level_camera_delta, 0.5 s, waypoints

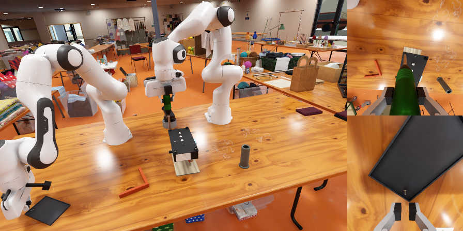R -635 611 542, 0 100 0, 33 0 -94, 12. L -59 339 900, 1 100 0, 95 -1 32, 35. Camera 651, -3 43 90, 100 7 0

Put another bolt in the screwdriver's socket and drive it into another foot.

R499514499500497500495 L501506500500500501490
